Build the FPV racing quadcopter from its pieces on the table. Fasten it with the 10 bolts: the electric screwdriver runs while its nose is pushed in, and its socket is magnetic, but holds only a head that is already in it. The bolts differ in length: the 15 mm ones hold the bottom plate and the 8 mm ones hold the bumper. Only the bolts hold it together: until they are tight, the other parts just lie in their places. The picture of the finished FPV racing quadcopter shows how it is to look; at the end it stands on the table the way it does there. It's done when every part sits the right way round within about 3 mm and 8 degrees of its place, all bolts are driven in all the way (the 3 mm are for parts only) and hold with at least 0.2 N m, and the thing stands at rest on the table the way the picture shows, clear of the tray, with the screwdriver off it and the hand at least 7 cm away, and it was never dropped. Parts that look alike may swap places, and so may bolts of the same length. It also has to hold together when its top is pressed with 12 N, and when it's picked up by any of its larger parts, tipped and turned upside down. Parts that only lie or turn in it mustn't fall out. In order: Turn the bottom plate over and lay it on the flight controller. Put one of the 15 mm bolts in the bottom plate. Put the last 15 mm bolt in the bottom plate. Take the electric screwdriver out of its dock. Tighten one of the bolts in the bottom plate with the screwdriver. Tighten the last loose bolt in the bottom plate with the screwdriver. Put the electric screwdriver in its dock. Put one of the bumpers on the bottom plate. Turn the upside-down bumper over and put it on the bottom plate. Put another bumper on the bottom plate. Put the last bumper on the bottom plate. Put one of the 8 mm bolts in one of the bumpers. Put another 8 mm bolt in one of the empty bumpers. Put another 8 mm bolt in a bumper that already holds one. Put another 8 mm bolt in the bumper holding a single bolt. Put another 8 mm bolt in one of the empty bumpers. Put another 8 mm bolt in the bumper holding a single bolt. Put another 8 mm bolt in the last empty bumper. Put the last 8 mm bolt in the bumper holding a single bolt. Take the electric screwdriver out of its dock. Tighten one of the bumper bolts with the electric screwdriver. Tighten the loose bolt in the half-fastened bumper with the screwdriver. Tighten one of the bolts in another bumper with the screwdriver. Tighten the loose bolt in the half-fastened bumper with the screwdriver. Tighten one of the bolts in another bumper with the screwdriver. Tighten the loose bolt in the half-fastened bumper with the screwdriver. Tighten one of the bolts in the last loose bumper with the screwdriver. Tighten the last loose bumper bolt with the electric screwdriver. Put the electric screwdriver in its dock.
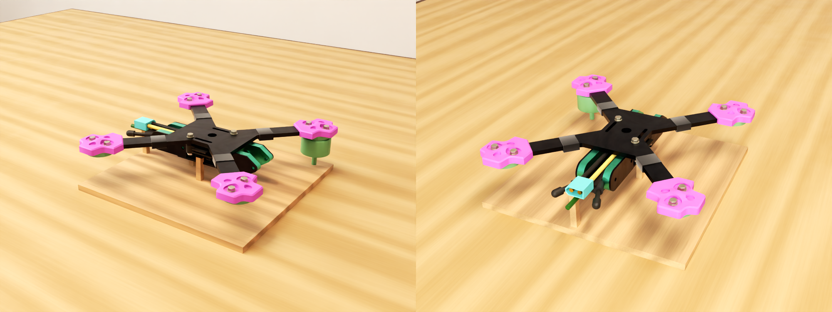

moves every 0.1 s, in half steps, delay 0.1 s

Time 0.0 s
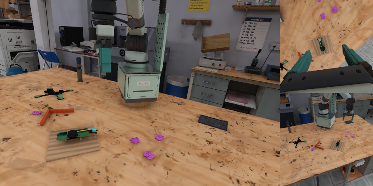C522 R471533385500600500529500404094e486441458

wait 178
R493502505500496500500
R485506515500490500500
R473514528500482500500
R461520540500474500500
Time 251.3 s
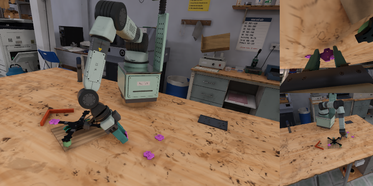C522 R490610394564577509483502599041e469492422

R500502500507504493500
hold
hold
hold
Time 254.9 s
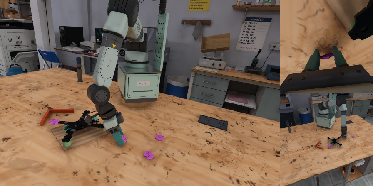C522 R486614393532594505485500599041e487484421

R500508500495500536500
R502508500495500536500
R502508500496500529500
R502504500496500523500
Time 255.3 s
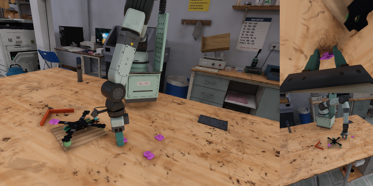C522 R485615393508600502485500599041e502482422

R500502500499500515500
hold
hold
hold
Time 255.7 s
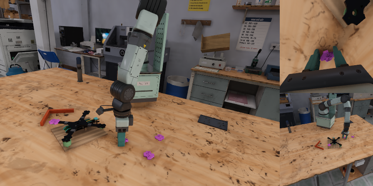C522 R485615393500600501485499599041e508483422

hold
hold
R500502500500500500515
hold
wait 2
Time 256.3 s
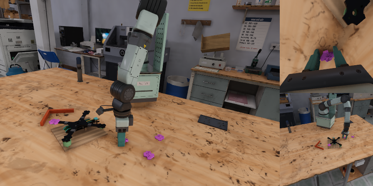C522 R485615394500600501485499599047e508483422

hold
hold
hold
R500500500
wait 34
R500498500
R498494500
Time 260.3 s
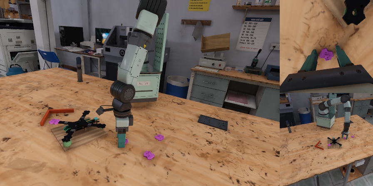C522 R485615393500600501485499599056e508483422

R500488500
R502482500
R506472501
R511464502
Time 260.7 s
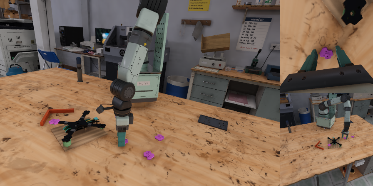C522 R486613393500600501485499599056e508481423

R516464501
R517468503
R515478503
R509490502
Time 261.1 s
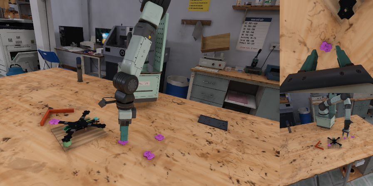C522 R488606394500600501485499599056e512476426

R506496501
R502498500
hold
hold
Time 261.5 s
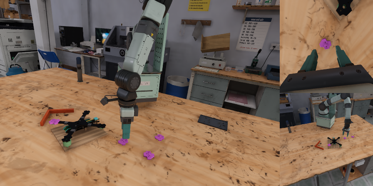C522 R490604394500600501485499599056e514474427

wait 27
R500504500500500500496
R500510498500498498500
R500518498500494498500
R500528498500490500500
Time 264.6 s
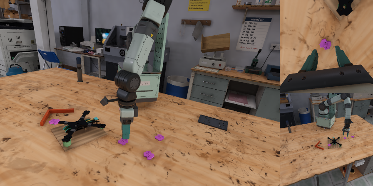C522 R489605394501600501484500599052e512476426

R500532500500490500500
R498534500500492500500
R500526500498494500500
R502522502
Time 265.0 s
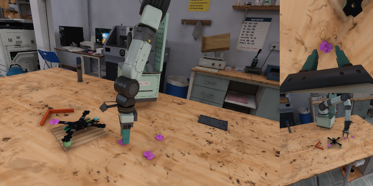C522 R489612394500600501478499598052e510480424

R502514500
R500510500
R500506500e493504497
hold
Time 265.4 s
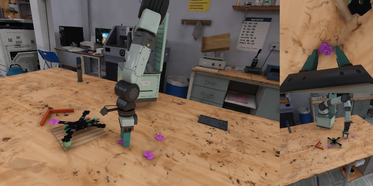C522 R490615394500600500477500597052e510482423

hold
hold
R500500500500500500460
R500500500500500500460
R500500500500500500460
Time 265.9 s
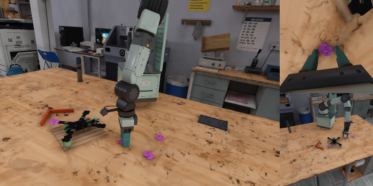C522 R490615394500600500477500597052e509482423

R500500500500500500460
R500500500500500500490
R500500500500500500490
R500500500500500500490
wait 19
R500498500
R500494500
R500486500
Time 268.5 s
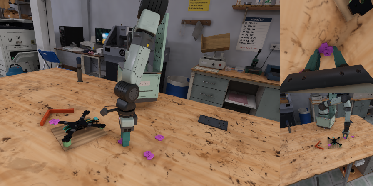C522 R490615394500600500477500597041e509481423

R498476500500504502500
R492466502500508502500
R486464503499516504500
R481466506495524507500
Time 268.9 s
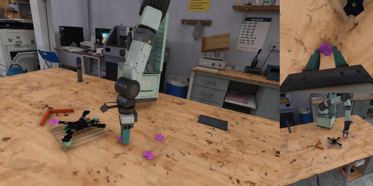C522 R489609394499600500481500598041e511477425

R477470507494532511500
R471474508494536511500
R473478507496536511500
R473480509494536511500
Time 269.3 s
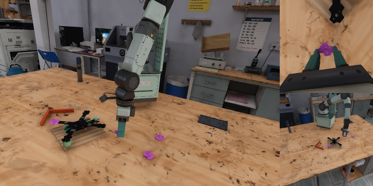C522 R484603395492600497503504600041e517474428

R471480510495536513500
R469480510494536511500
R471482510494536511500e530502508
R471482510494538511500
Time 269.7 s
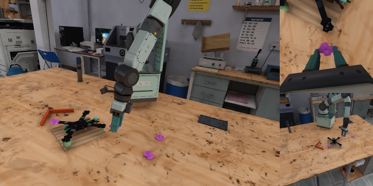C522 R479600397484599496525508596041e522474430

R471484510495538513500
R473484509494536511500
R473486509494536511500
R473488509496534511500
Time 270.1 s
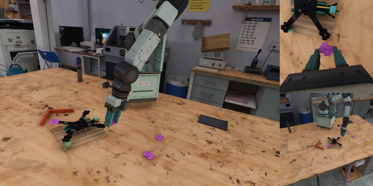C522 R472596399474597497552516584041e531477432

R475490509496532511500
R480492510496528509500
R485494507497520507500
R491496504499512504500
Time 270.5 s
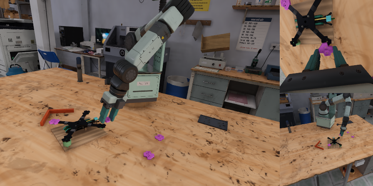C522 R468594401468595501567523571041e537481432

R496498501498506502500
hold
hold
hold
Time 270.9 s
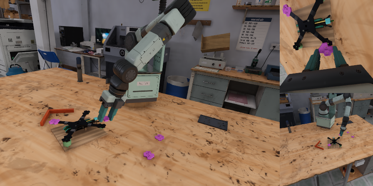C522 R467593401466594501569524568041e537482433

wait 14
R498506500
R496512503
R493522504
R491530504
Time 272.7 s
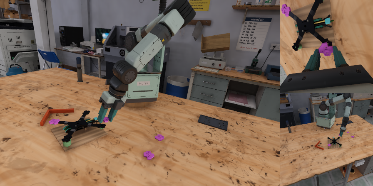C522 R466596402466594501569524568041e536483431

R490532502
R494528501500502500500
R496520503
R498512502
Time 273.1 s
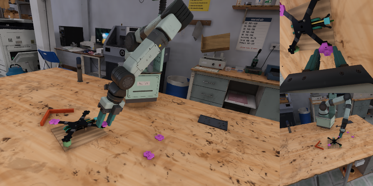C522 R465602402466594502570524567041e534487428

R498506502
R498506500
R496504501
R494502501
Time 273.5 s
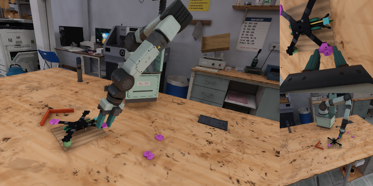C522 R465603403466594502570524567041e533487428

R492502502
R492502502499500496500
R492502502498500490500e453476491
R492504500499500484500
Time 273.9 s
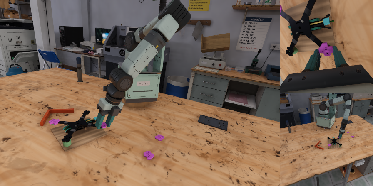C522 R464603403470595501571521567041e529485427

R492504500498500480500
R492504500498498480500
R492506500498500478500
R494506499498500478500
